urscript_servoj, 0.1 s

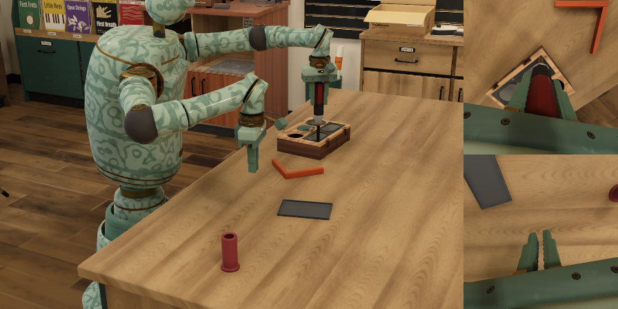R joints 99 79 -78 114 134 -121 -93, 439 -401 179, 0 0 -100, -18 -98 0, 9. L joints 108 16 -86 65 133 -121 11, 613 99 204, 0 1 -100, -99 -17 0, 31. Torso joints 228. Base. Camera 593 -1972 855, -12 92 -38, 99 12 -3
servoj([1.7326, 1.3744, -1.3636, 1.9915, 2.3404, -2.1100, -1.6227]) # right
rq_move(234) # right
servoj([1.8856, 0.2713, -1.4927, 1.1385, 2.3241, -2.1085, 0.1968]) # left
rq_move(182) # left
set_torso([0.228])
set_base([0.000, 0.000, 0.0000])

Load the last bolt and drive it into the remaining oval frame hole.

servoj([1.7334, 1.3726, -1.3636, 1.9876, 2.3435, -2.1117, -1.6234]) # right
rq_move(233) # right
servoj([1.8751, 0.2727, -1.4920, 1.1432, 2.3126, -2.0984, 0.1934]) # left
rq_move(213) # left
